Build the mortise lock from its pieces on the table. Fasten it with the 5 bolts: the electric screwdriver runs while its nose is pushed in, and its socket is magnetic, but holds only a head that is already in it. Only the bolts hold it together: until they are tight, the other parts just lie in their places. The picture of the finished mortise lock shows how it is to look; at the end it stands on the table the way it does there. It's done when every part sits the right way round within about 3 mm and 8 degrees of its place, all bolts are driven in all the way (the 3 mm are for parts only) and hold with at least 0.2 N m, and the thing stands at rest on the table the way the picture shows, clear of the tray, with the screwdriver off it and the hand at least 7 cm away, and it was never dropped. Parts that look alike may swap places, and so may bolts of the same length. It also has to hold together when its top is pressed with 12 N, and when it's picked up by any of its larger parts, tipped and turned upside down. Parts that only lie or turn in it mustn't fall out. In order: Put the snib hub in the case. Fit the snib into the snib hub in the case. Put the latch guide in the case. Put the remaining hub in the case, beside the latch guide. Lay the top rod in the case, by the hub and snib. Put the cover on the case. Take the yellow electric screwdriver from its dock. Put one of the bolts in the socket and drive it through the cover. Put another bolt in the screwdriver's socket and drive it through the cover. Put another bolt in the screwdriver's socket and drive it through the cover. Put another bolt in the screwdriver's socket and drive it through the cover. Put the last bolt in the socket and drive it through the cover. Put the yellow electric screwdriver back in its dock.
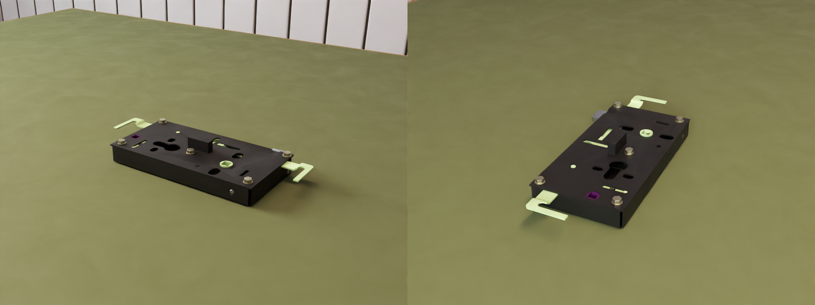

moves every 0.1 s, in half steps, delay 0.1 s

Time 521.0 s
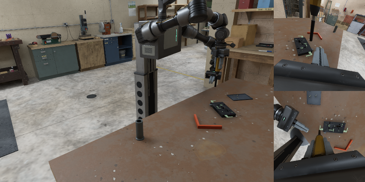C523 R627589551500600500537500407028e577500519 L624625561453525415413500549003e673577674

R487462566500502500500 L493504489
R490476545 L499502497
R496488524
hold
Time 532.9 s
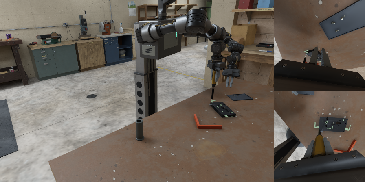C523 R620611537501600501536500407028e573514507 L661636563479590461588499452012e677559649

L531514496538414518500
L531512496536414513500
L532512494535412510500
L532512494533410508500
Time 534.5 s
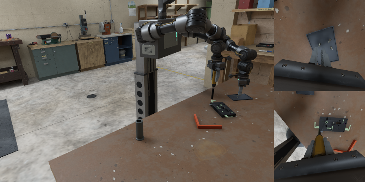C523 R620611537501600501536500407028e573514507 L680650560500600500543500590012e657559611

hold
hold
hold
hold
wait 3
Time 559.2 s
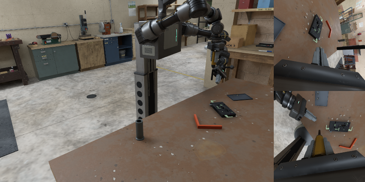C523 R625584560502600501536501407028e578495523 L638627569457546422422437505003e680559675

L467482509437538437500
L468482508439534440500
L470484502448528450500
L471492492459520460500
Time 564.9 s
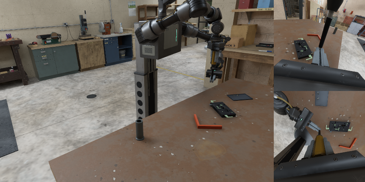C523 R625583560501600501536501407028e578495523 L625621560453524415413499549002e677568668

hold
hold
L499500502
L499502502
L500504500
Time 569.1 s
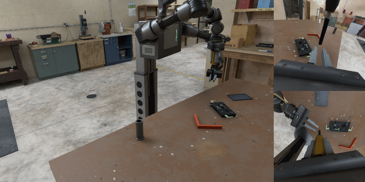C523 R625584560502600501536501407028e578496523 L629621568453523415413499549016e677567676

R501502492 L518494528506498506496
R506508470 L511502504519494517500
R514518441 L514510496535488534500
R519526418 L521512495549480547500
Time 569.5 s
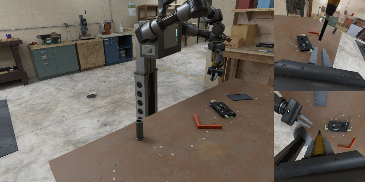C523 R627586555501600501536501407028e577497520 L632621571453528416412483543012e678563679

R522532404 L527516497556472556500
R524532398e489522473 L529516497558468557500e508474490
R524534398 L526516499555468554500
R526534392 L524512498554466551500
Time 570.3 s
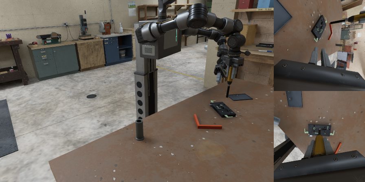C523 R637601512501600502536501407028e577511512 L643627570461557428454420461012e681555674

R520536425 L529516502558444551500
R517534447e519548507 L530516500555440547500
R510534465 L530516500554438545500
R506526483498500499500 L530516500553434542500
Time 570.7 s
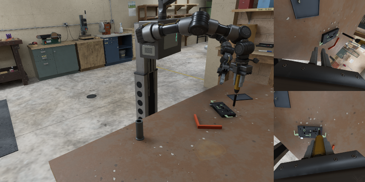C523 R640607500501600502536501407028e580518513 L649630570466570437498432426012e681552670

R503516492 L528516499552432540500
L528514499549432536500e500488460
L525512501544436533500
L525510501541434527500
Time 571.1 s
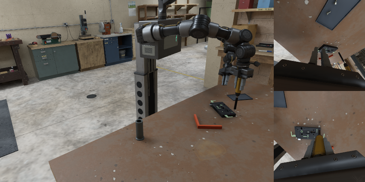C523 R641611498502600501536500407028e581522514 L655634570472582450555471422012e681550661

L525512501542428526500
L528514499542422526500
L530514500543418524500e492494451
L530514500541416521500
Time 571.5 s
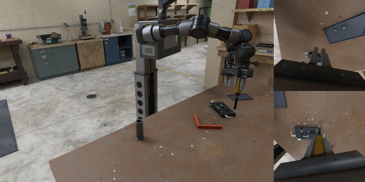C523 R641611498502600501536500407028e581522514 L661636570480591463591503458012e680550653

L530512500539416516500
L531512503538412513500
L531512503535412510500
L529512502532412505500e481504446
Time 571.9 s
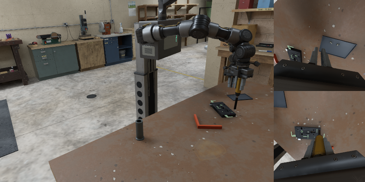C523 R641611498502600501536500407028e581522514 L667639570487596476598516512012e678550645

L529512502531410503500
L527512501528414499500
L525512502524422498500
L523514500519434494500
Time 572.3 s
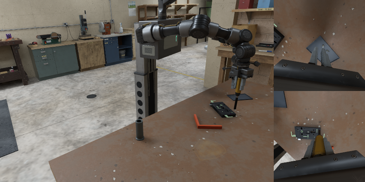C523 R641611498502600501536500407028e581522514 L673641570496600493568508573012e673552632

L523522500515446495500
L519530500510464495500
L515534501505482498500
L511530500
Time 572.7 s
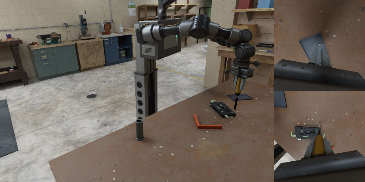C523 R641611498502600501536500407028e581522514 L677647570500600500545500589012e669556626

L506520500
hold
hold
hold
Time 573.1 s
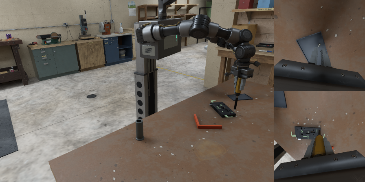C523 R641611498502600501536500407028e581522514 L678650570500600500545500589012e668558625

L500500500
hold
hold
hold
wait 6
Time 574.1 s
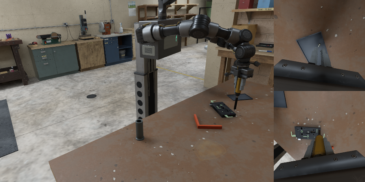C523 R641611498502600501536500407028e581522514 L678650570500600500545500589012e668558625

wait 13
R500502500
R500506500
R499514502
R499518502
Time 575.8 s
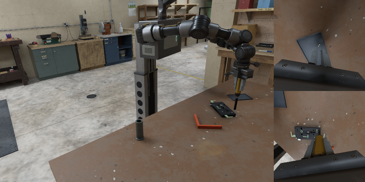C523 R641612498502600501536500407028e581523514 L678650570500600500545500589012e668558625

R499516502
R500510500
R500506500
R500506500
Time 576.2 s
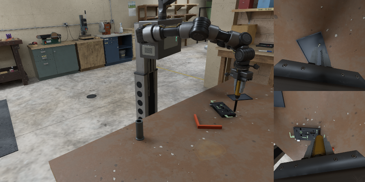C523 R641615498502600501536500407028e582525514 L678650570500600500545500589012e668558625

R500506500
hold
hold
hold
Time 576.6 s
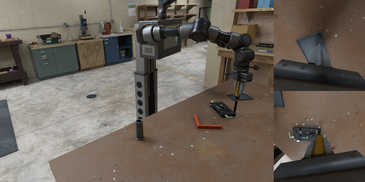C523 R641616498501600501536500407028e582526515 L678650570500600500545500589012e668558625

R499496502
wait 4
R498500499
R500506500
R500508500
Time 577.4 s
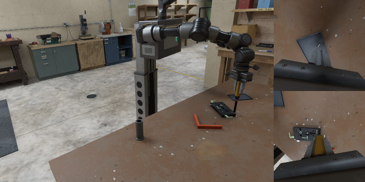C523 R641616498502600501536500407028e582527514 L678650570500600500545500589012e668558625

R499510502
R499510502
hold
R500508500
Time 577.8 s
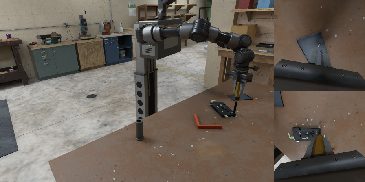C523 R641618498502600500535500407028e582527515 L678650570500600500545500589012e668558625

hold
R500508500
hold
R499510502
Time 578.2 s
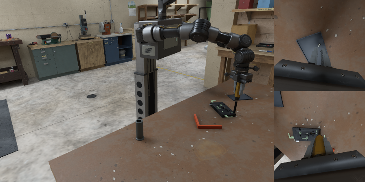C523 R641618498501600501536500407028e582528515 L678650570500600500545500589012e668558625

hold
R500508500
R500508500
hold
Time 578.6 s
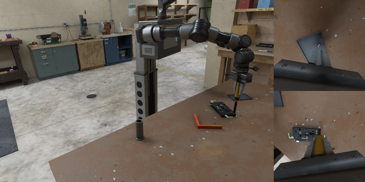C523 R641618498502600501536500407028e582528515 L678650570500600500545500589012e668558625

hold
R500510500
hold
hold
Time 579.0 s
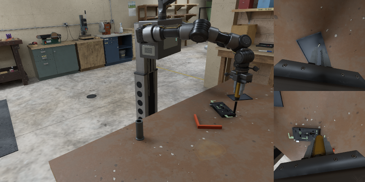C523 R641618498502600501536500407028e582528515 L678650570500600500545500589012e668558625

hold
hold
hold
R499510502
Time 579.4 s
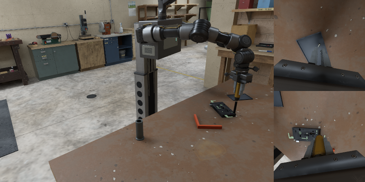C523 R641618498501600501536500407028e582528515 L678650570500600500545500589012e668558625

hold
hold
hold
R500510500
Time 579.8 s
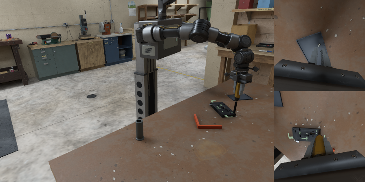C523 R641618498502600501536500407028e582528515 L678650570500600500545500589012e668558625

hold
hold
hold
hold
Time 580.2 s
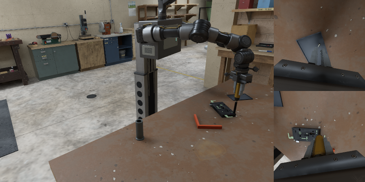C523 R641619498502600501536500407028e582528515 L678650570500600500545500589012e668558625

hold
R500510500
hold
hold
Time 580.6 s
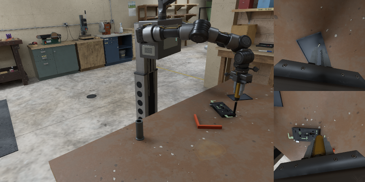C523 R641619498502600501536500407028e582528515 L678650570500600500545500589012e668558625

hold
hold
R500510500
hold
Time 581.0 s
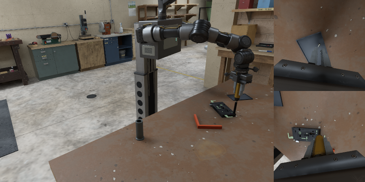C523 R641619498502600501536500407028e582528515 L678650570500600500545500589012e668558625

hold
hold
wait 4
Re511586512
Le501492498
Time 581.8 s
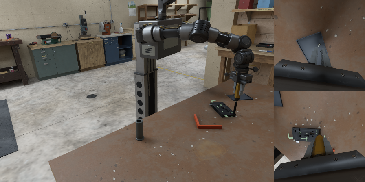C523 R641619498502600501536500407028e584532516 L678650570500600500545500589012e668558625

R496510499
R492504497
R494496498503500499500
R496492501500498500500
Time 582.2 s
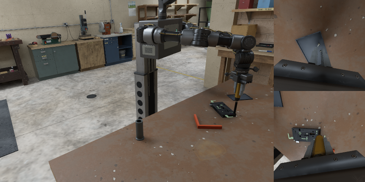C523 R642618498502600501537500407028e583538515 L678650570500600500545500589012e668557625

R496494501500496500500
R497492501499494502500
hold
hold
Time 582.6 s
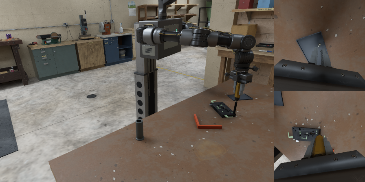C523 R641618498502600501538500408028e583537514 L678650570500600500545500589012e668557625

hold
R499498502
hold
hold
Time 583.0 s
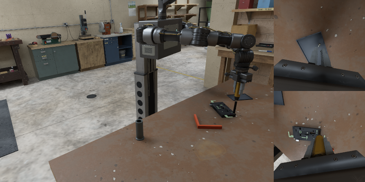C523 R641617498502600501539500408028e583537515 L678650570500600500545500589012e668557625

hold
hold
hold
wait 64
L498502499500512500500
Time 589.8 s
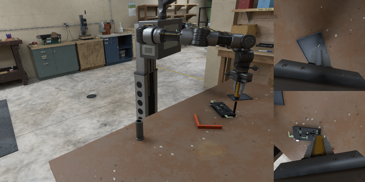C523 R641617498502600501539500408028e583537515 L678650570500600500545500589012e668557625

L497508497500530500500
L496516492500548500500
L496522492500560500500
L496524492500550500500
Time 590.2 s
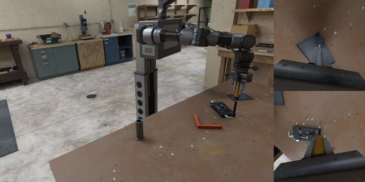C523 R641617498502600501539500408028e583537515 L677652569500600500565500576012e667557623

L499520497500526500500
L498516499498508499500
L500512500
L500508500
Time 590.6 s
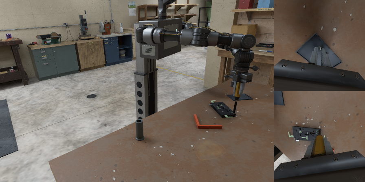C523 R641617498502600501539500408028e583537515 L677656569500600500577500563012e665559621

L500504500
hold
hold
hold
hold
